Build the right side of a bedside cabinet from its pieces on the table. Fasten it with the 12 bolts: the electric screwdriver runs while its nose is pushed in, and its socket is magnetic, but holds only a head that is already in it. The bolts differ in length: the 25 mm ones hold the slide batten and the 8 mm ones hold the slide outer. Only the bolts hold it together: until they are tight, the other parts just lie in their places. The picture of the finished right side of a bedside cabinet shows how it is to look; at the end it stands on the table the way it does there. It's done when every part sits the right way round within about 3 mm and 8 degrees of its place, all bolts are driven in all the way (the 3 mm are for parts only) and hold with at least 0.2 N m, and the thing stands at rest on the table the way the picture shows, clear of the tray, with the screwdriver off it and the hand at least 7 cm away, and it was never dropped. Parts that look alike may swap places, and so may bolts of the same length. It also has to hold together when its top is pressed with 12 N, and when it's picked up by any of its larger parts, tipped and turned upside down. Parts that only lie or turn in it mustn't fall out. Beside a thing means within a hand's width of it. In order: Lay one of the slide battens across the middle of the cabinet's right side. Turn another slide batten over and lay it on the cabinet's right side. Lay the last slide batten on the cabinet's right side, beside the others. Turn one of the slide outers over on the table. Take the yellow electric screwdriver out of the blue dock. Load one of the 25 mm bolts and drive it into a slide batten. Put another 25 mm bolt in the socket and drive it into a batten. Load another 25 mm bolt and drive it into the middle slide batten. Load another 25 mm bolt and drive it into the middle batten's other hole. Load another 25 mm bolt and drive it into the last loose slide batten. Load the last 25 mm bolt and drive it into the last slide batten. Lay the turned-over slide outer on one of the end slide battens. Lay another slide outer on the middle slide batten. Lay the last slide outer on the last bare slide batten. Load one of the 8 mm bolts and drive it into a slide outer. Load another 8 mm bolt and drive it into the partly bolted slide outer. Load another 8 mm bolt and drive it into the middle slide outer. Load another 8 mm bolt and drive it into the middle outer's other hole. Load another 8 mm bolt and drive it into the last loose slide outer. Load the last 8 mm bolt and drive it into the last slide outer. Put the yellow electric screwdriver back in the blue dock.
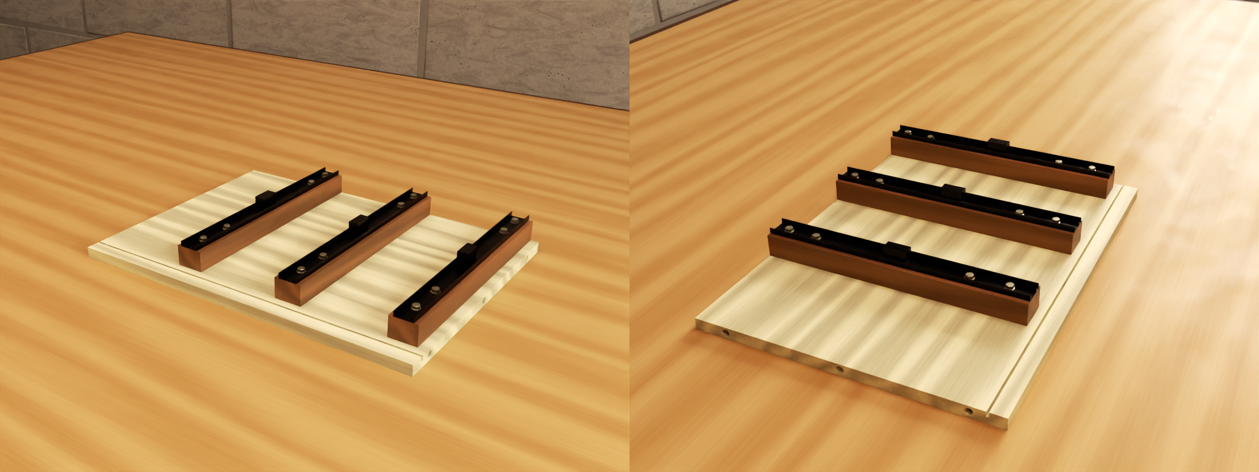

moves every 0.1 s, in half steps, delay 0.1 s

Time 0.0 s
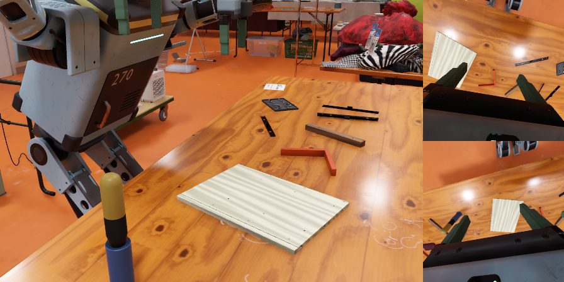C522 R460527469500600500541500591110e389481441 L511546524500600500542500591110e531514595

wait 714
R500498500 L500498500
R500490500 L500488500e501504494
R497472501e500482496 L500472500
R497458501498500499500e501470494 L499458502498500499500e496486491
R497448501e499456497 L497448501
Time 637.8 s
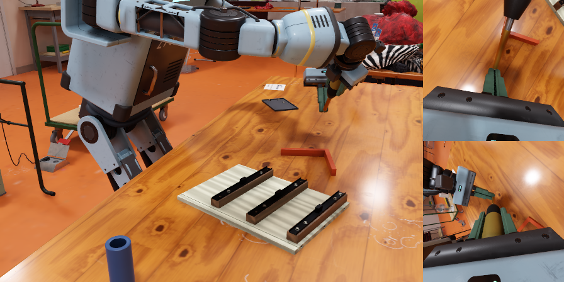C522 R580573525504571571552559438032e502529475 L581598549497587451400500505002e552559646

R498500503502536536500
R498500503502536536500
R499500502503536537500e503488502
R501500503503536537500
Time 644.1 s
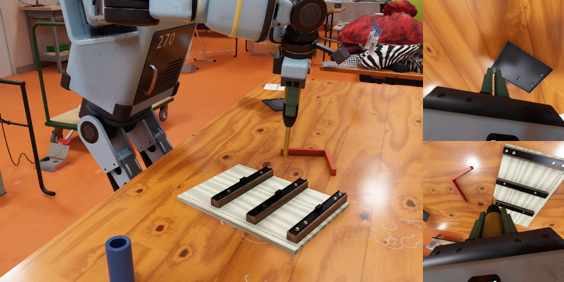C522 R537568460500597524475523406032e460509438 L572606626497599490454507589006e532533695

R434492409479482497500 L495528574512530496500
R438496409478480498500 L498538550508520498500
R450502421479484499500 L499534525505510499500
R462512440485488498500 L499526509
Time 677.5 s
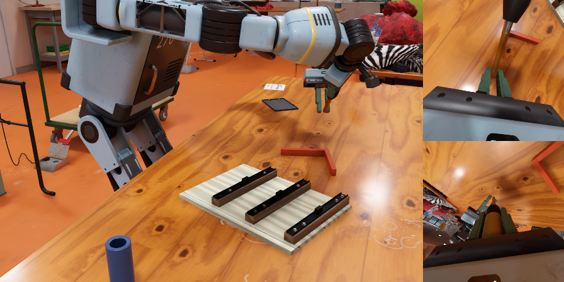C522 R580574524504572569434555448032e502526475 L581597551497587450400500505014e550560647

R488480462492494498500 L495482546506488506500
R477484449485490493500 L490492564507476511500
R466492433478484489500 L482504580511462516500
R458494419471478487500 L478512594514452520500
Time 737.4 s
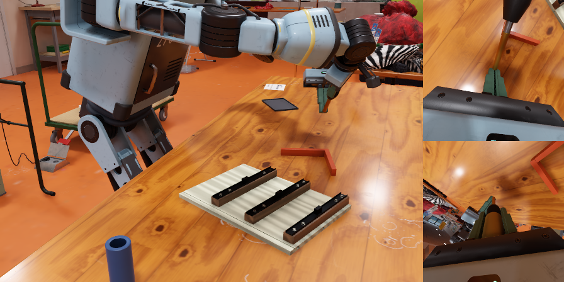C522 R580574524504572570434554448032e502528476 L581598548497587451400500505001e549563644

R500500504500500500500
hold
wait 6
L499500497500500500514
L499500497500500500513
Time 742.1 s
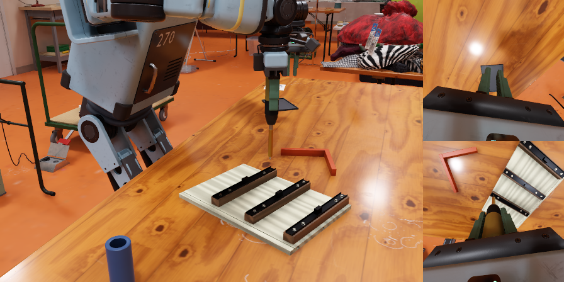C522 R531572479501600500496500400032e465507440 L567583610500600500400500506014e542541682

hold
R500498500
hold
hold
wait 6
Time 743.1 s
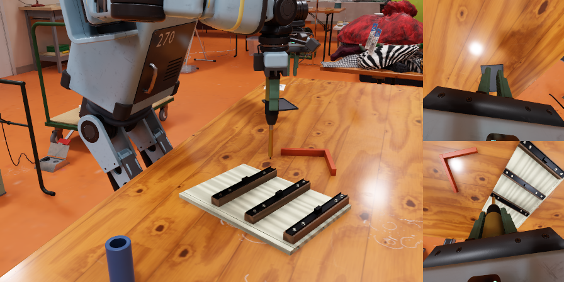C522 R531572479501600500495500400032e464507440 L567583610500600500400500506014e542541682

hold
hold
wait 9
R500504500
R500514500
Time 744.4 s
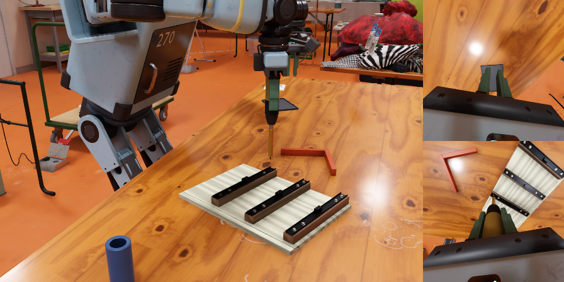C522 R531572479501600500495500400032e464507440 L567583610500600500400500506014e542541682

R501522498
R501522498
R500518500
R500514500
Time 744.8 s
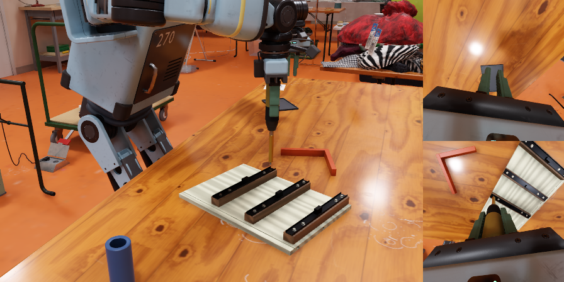C522 R531577479501600500495500400032e465510440 L567583610500600500400500506014e542541682

R500512500
R500512500
R500508500
hold
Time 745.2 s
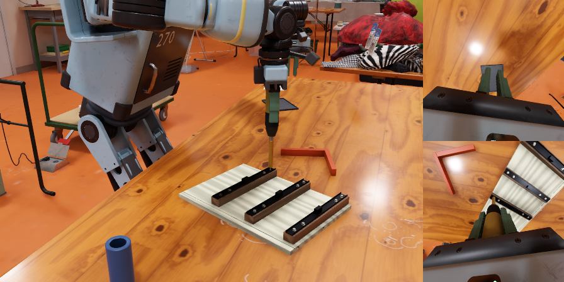C522 R531580479502600500495500400032e465511440 L567583610500600500400500506014e542541682

hold
hold
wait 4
R501498503
R500498504
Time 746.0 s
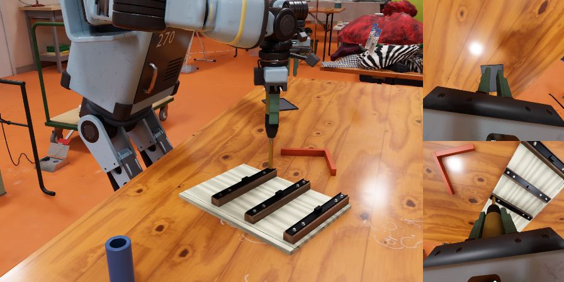C522 R531580479502600500495500400032e465511440 L567583610500600500400500506014e542541682

hold
hold
hold
hold
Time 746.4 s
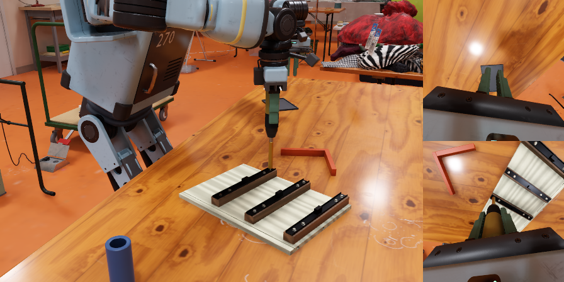C522 R531580479501600500495500400032e465511440 L567583610500600500400500506014e542541682

hold
hold
hold
hold
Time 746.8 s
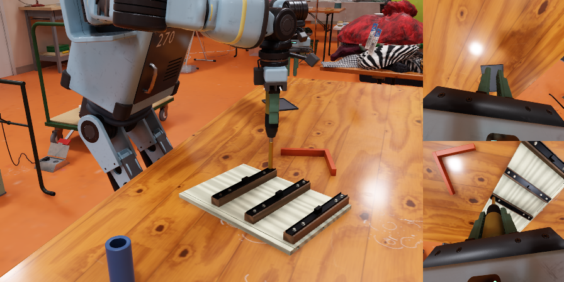C522 R531580479501600500495500400032e465511440 L567583610500600500400500506014e542541682

hold
R498498499
hold
hold
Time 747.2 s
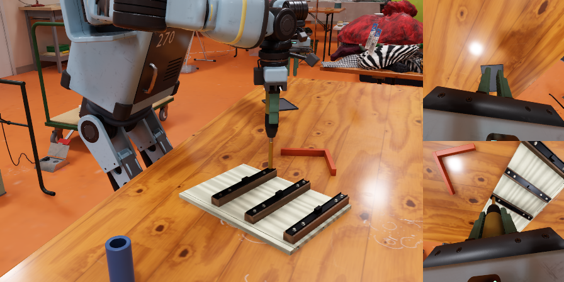C522 R531580479501600500496500400032e465511440 L567583610500600500400500506014e542541682

hold
hold
hold
hold
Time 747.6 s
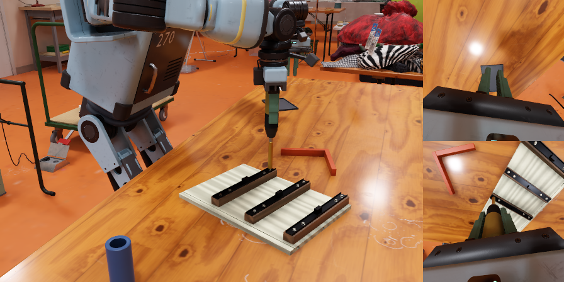C522 R531580479502600500495500400032e465511440 L567583610500600500400500506014e542541682

hold
R501498498
R503498499
R503498499
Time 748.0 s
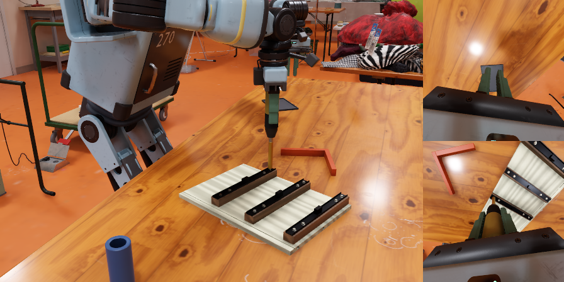C522 R531580479502600500495500400032e465511440 L567583610500600500400500506014e542541682

hold
hold
hold
hold
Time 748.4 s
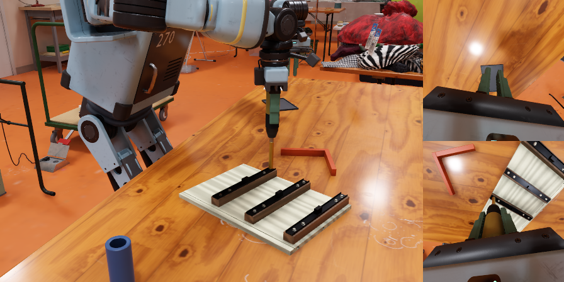C522 R532580479501600500495500400032e465511440 L567583610500600500400500506014e542541682

hold
hold
R500500500
R500504500
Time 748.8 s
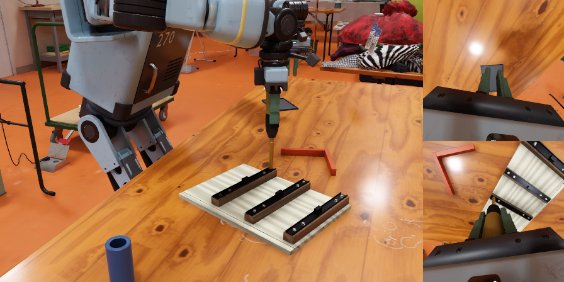C522 R532580479501600500495500400032e465511440 L567583610500600500400500506014e542541682

R500508500
R500512500
R500514500
R500514500
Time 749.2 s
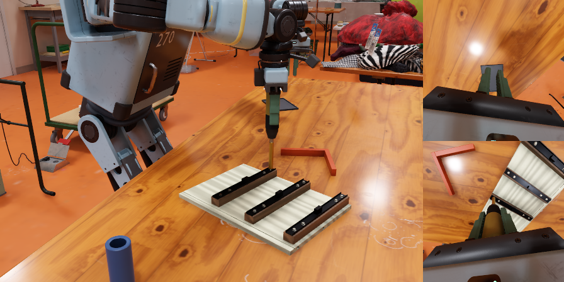C522 R532581479501600500495500400032e466512440 L567583610500600500400500506014e542541682

R498514499
R500512500
hold
hold
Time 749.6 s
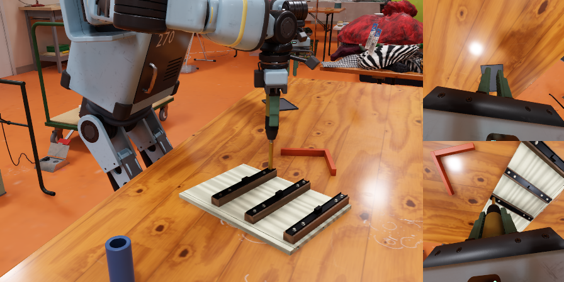C522 R531582479501600500496500400032e466512441 L567583610500600500400500506014e542541682

R500514500
hold
R498516499
hold
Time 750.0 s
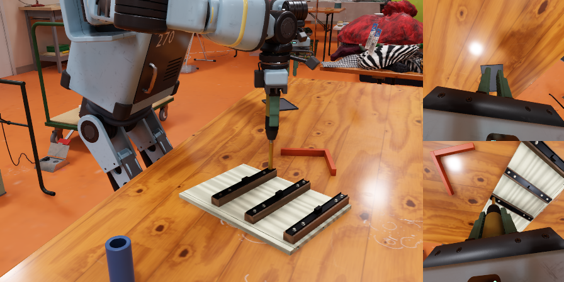C522 R532582479501600499496499400032e466512441 L567583610500600500400500506014e542541682

R499516497
hold
hold
hold
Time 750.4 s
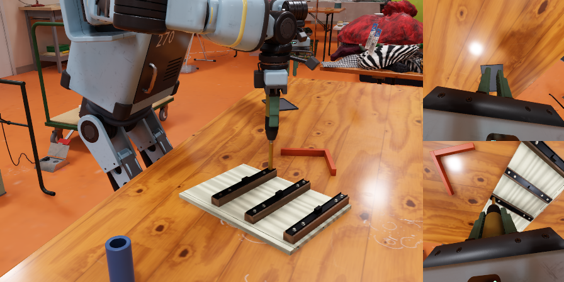C522 R531582479501600500496500400032e466512440 L567583610500600500400500506014e542541682

hold
R500516500
hold
hold
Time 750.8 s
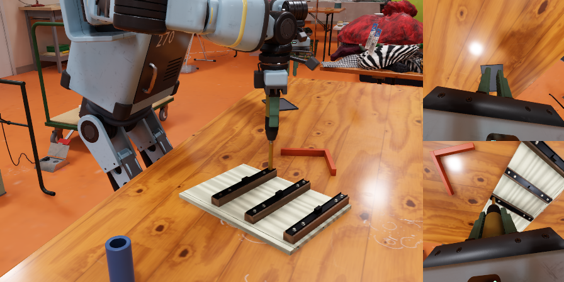C522 R531582479501600500496500400032e466512441 L567583610500600500400500506014e542541682

R499516497
hold
hold
hold
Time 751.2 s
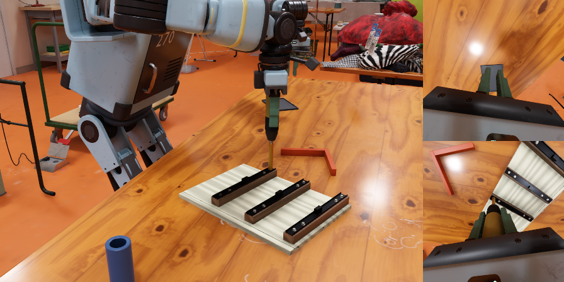C522 R531582479501600500496500400032e466512440 L567583610500600500400500506014e542541682

hold
R498516499
hold
R500516500
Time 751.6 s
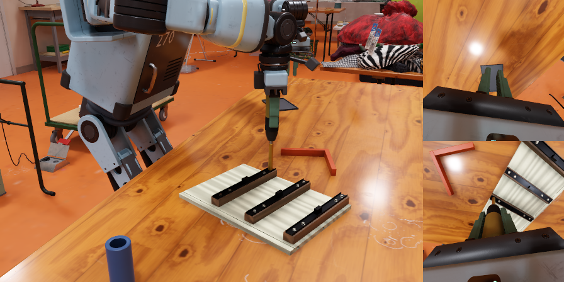C522 R531582479501600500496500400032e466512440 L567583610500600500400500506014e542541682

hold
R501518498
hold
hold
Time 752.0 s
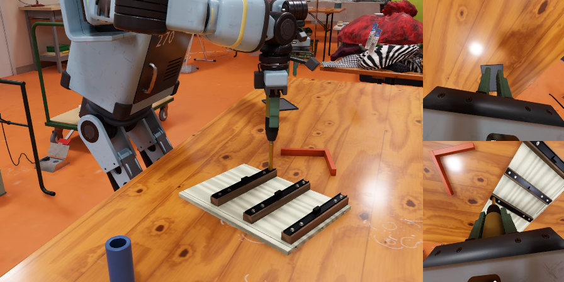C522 R532582479501600499496499400032e466512441 L567583610500600500400500506014e542541682

hold
hold
R498520499
hold
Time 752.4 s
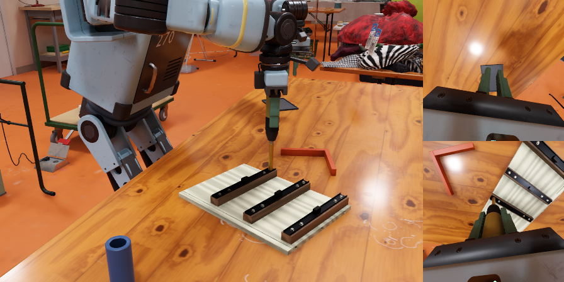C522 R532582479501600499496500400032e466512441 L567583610500600500400500506014e542541682

hold
hold
hold
hold
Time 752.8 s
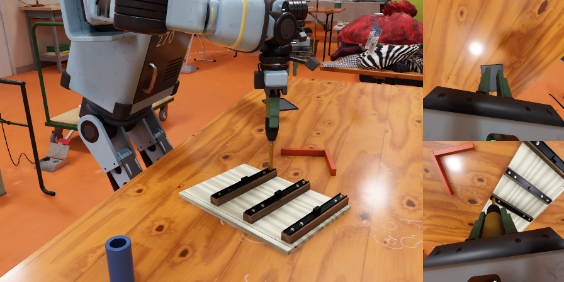C522 R532582479501600499496499400032e466512441 L567583610500600500400500506014e542541682

hold
hold
hold
hold
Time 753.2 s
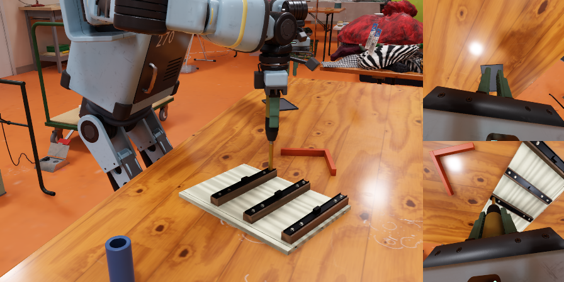C522 R532582479501600499496499400032e466512441 L567583610500600500400500506014e542541682

hold
hold
hold
hold
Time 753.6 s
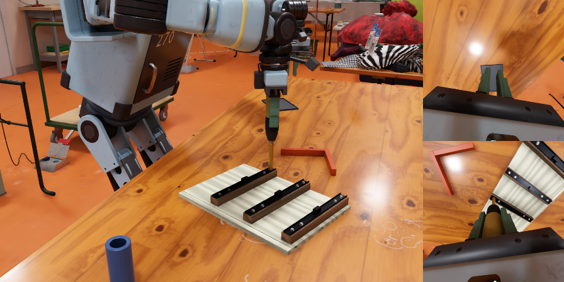C522 R532582479501600499496499400032e466512441 L567583610500600500400500506014e542541682

hold
hold
hold
hold
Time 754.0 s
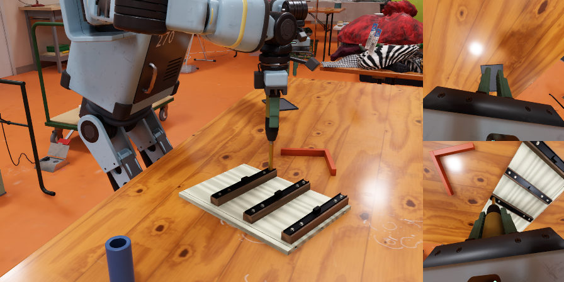C522 R532582479501600499496499400032e466512441 L567583610500600500400500506014e542541682

hold
hold
hold
hold
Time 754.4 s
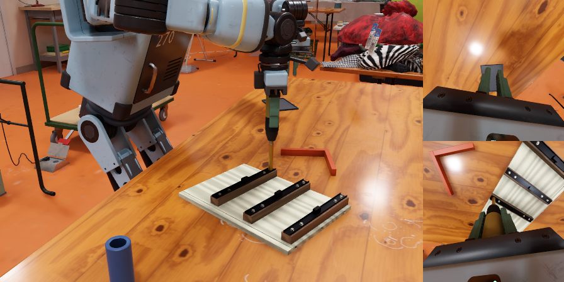C522 R532582479501600499496499400032e466512441 L567583610500600500400500506014e542541682

hold
hold
hold
hold
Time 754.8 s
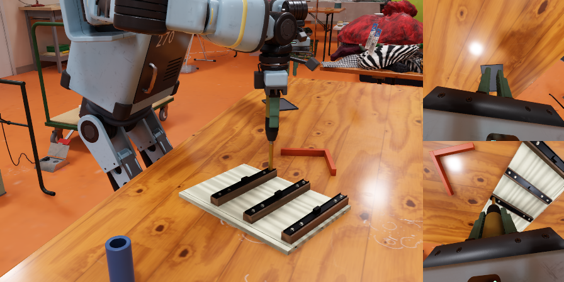C522 R532582479501600499496499400032e466512441 L567583610500600500400500506014e542541682

hold
hold
hold
hold
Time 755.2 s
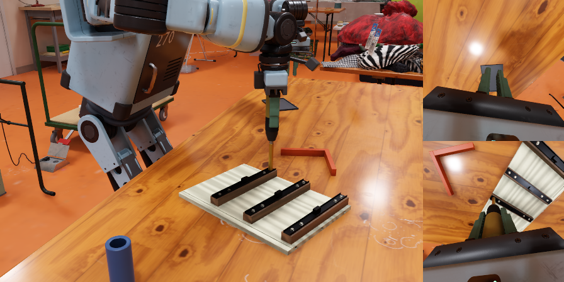C522 R532582479501600499496499400032e466512441 L567583610500600500400500506014e542541682

hold
hold
hold
hold
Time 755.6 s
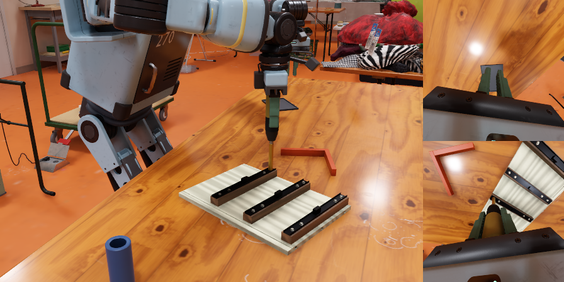C522 R532582479501600499496499400032e466512441 L567583610500600500400500506014e542541682

hold
hold
hold
hold
